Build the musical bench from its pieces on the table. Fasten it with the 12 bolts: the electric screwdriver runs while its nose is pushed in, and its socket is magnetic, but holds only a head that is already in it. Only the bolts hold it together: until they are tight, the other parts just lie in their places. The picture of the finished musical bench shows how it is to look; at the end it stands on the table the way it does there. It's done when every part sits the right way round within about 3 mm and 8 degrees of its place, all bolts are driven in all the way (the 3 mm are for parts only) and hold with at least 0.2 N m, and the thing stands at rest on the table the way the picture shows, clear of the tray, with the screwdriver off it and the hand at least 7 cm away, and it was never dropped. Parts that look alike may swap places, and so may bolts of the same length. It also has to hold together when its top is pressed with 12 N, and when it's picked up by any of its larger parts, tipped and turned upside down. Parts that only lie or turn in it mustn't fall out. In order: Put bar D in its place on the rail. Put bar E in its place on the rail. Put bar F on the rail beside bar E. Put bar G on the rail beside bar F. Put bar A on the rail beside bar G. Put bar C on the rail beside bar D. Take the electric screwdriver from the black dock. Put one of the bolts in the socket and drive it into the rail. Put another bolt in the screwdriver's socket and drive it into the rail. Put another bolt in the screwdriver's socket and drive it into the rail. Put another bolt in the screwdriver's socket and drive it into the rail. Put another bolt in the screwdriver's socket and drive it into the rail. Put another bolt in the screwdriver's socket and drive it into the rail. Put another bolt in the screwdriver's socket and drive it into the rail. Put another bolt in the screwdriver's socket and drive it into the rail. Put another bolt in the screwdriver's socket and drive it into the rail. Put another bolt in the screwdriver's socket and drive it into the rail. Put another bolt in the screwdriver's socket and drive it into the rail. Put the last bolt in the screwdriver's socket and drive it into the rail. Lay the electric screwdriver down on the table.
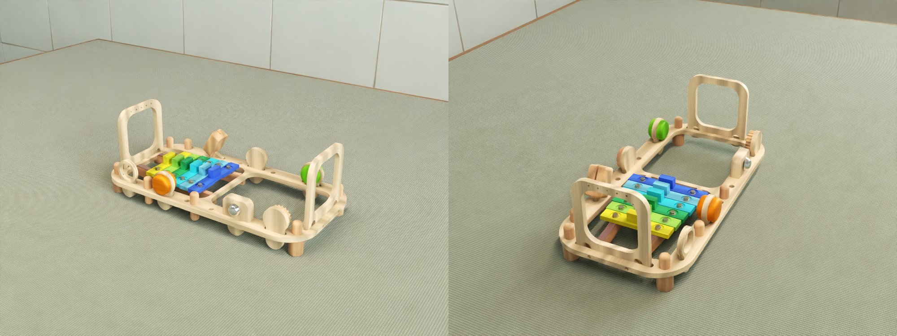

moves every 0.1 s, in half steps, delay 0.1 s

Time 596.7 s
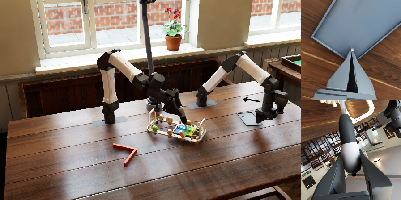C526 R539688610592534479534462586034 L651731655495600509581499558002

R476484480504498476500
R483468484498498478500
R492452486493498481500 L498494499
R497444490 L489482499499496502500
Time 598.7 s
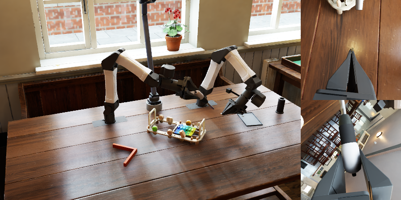C526 R566674636596511472527433569034 L596713650431570483467490594002

L459470495516482519500
L469476494509490510500
L479480493
L486486496
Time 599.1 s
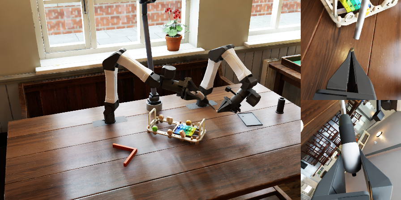C526 R567675636596510473527433569034 L591709649427566481461482590002

hold
L496494499500500500500
hold
hold
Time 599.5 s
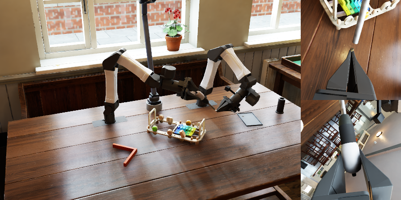C526 R567675636596510473527433569034 L590708648427566482461482590002

hold
hold
hold
hold
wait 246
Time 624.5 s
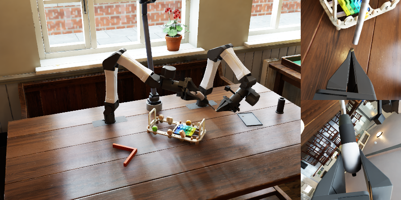C526 R567675636596510473527433569034 L590708648427566482461481590002

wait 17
L496496501501500502500
L492494500501498504500
L490494501500498506500
L490492501500496508500
L490492501
hold
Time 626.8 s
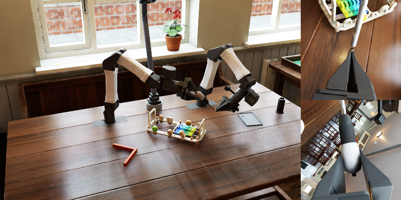C526 R567675636596510473527433569034 L589708648425563480460480589002

R506440500 L493494498
R506442500
R506444498 L495492497499500502500
R506444498
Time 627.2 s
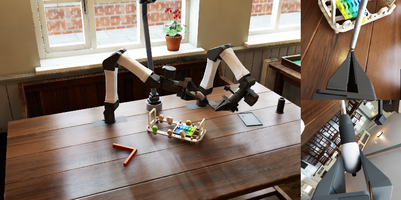C526 R567675636596510472527433569034 L588707648425563480460480589002

R507446502497500480500 L495492497
R505450505 L495492497
R505452505497498482500 L493492496499500502500
R506456507 L493492496497500503500
R507456509 L491492496
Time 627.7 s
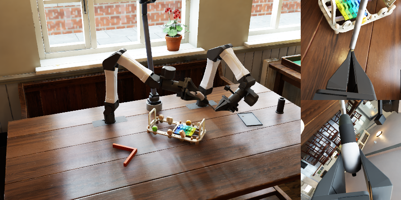C526 R567675637596510473527433569034 L588707648425563480460480589002

R507456509500498484500 L489492497497498505500
R507456509500496484500 L488492495
L486490496
R509452510502498485500 L489488497498496499500
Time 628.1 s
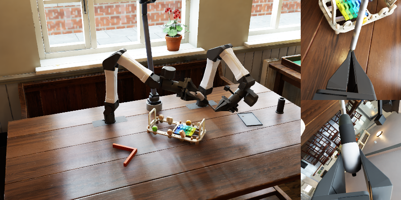C526 R567676637596510472527433569034 L588708647425563480459481589002

R510450512507504490500 L490488501499494488500
R510448512514510492500 L490488501496488476500
R510448512519514495500 L492488500492482471500
R511454511522516496500 L493490498487478475500
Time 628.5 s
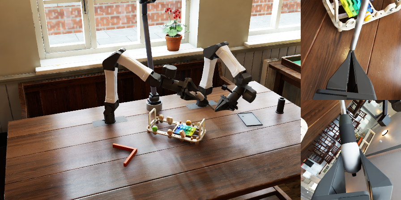C526 R567675636593516466535429562034 L588708648437573475452488587002

R513460511524518497500 L497492497483474482500
R513462511524518497500 L496494495478474487500
R515464510524518497500 L496494495476476488500
R517464510524518497500 L495494495476476490500
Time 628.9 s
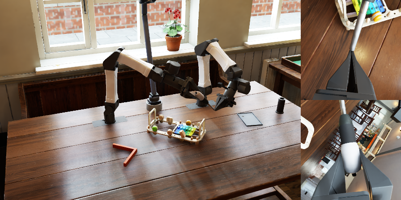C526 R567676636586528457548425546034 L588710648452578460440503580002

R519466509524518497500 L496494493475476490500
R520466511526518497500 L496494493475478490500
R520466511526520497500 L494492493472478489500
R518468512519514495500 L494488493477482492500
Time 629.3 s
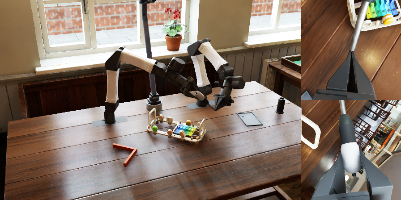C526 R567676636576541450559424528034 L589711647466576444430519568002

R515470510512508492500 L492484494
R516466506505502488500 L492484494
R515460502502502485500 L495492497497500503500
R516454500500502484500 L498500501499500502500
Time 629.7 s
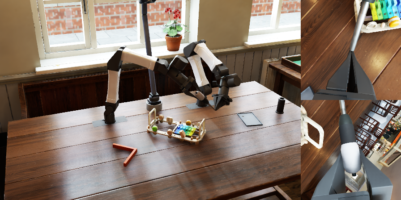C526 R567676635573544448561424522034 L589711647472574440426523563002

R515450496499502482500 L501506504501500502500
R515448496 L502510506
L504514507
R516446498 L504516507
hold
